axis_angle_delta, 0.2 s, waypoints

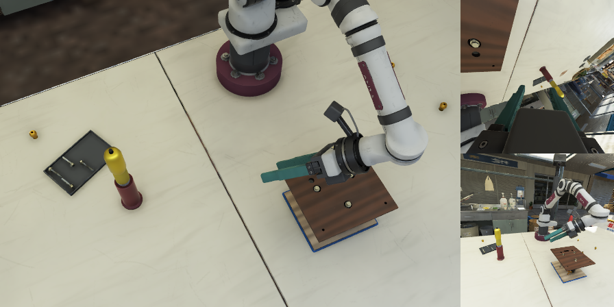R 379 -140 202, -44 -64 -62, 37 -76 53, 52. Camera 719 -395 1005, -45 21 -87, 43 90 0

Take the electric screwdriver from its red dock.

position: -1.8 -3.7 0.5; rotation: 0.08 -0.63 -0.77 17.6
